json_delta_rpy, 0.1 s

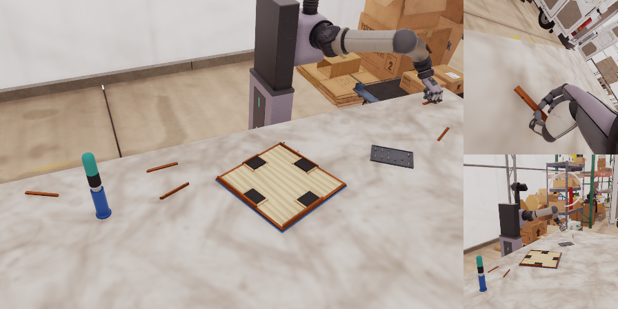R 479 -366 20, 0 1 -100, 24 -97 -1, 0, tips 15 30 90, 15 49 91, 5 38 53, -9 36 46. Base. Camera -847 -1494 914, 27 74 -61, 94 -35 0

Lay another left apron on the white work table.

{"arm": {"position": {"x": 1.9, "y": 0.8, "z": 0.2}, "rotation": {"roll": 0.0, "pitch": 0.1, "yaw": -4.0}, "grip": 0.00}}
